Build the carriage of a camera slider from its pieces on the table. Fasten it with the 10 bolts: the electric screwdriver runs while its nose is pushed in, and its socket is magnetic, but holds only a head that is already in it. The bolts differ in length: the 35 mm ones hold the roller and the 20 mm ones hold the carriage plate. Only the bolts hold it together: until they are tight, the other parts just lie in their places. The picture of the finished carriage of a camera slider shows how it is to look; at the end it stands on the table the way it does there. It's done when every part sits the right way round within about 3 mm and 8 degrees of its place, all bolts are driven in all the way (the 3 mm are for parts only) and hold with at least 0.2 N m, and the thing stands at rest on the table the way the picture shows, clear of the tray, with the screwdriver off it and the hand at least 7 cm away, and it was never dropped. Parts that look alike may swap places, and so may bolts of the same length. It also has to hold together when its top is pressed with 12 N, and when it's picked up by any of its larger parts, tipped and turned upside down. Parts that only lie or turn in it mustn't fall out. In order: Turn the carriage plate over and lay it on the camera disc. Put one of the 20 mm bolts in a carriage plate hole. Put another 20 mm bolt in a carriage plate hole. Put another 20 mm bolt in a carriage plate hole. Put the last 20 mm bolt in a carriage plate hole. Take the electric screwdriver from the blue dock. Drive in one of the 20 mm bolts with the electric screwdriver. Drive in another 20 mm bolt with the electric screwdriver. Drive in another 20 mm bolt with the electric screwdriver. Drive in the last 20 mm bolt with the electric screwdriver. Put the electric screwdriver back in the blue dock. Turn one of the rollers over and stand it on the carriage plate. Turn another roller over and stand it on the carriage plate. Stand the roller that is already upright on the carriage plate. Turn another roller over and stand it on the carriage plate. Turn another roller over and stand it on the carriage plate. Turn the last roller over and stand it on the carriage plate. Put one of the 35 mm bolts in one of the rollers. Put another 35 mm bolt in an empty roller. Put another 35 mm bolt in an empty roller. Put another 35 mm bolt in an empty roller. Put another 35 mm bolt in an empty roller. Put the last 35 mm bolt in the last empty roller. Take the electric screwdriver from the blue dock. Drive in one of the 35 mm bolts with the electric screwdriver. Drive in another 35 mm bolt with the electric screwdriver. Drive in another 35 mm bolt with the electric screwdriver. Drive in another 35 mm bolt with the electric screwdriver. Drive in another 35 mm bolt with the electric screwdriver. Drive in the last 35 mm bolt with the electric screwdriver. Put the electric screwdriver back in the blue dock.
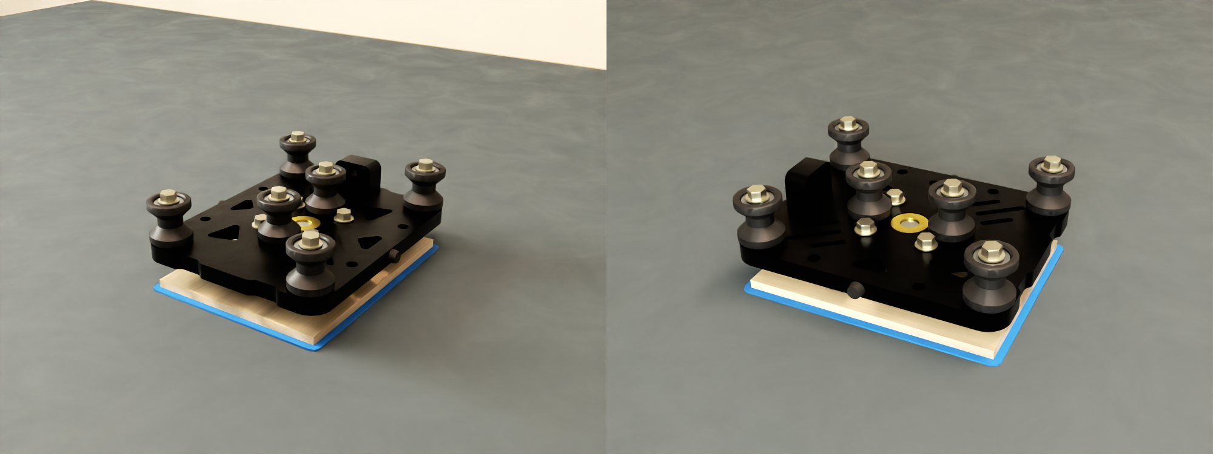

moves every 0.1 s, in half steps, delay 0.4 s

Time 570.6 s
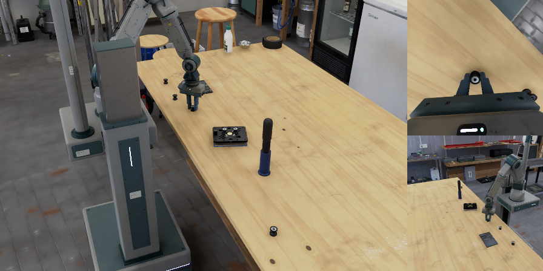C532 R486753697499600503412498548023e442616703

R524456457500514500500
R535458436500518500500
R540464420500522500500
R543470410500526500500
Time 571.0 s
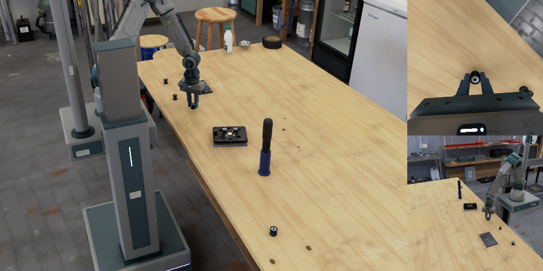C532 R486748696499600503413498549023e439613701

R545476405500528500500
R545482405500526500500
R545486405500526500500e544506466
R545494405500528500500
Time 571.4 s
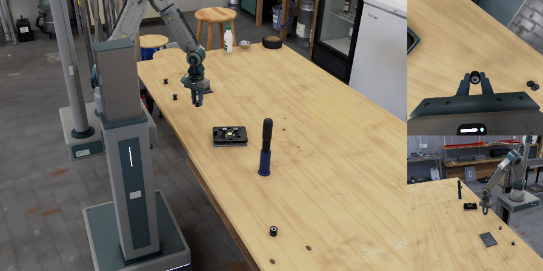C532 R492740683500600504419498559023e439609695

R541502410500526500500
R536514422500522500500
R529522438500518500500
R520528459498512500500
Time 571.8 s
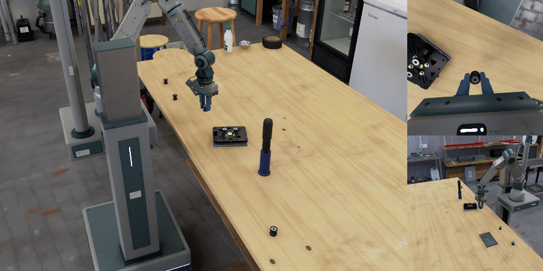C532 R501736663500600504432497574023e447609688

R511530479
R504526492500502498500
R502518498
R498510500
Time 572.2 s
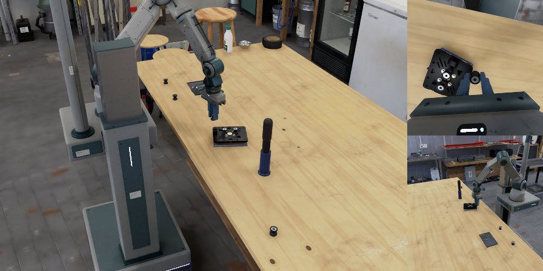C532 R508738646501600504446497584023e458614683

hold
R500500500
hold
hold
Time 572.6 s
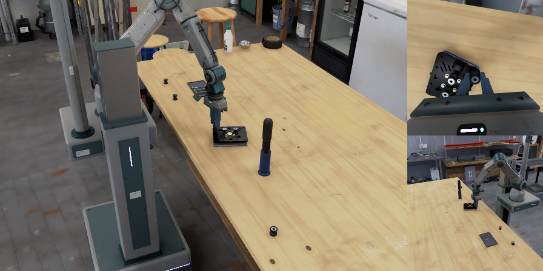C532 R510743643501600504448497585023e463617681

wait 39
R498502500
R498504500
R498506500
R500508500
R500506500
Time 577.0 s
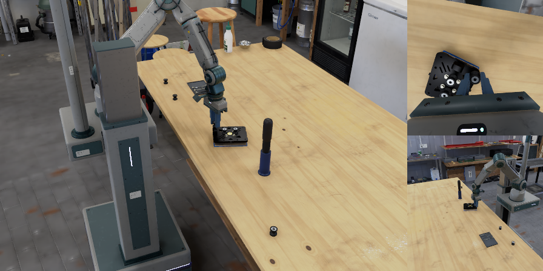C532 R510744643501600504448497585023e463617681

R500504502
hold
hold
hold
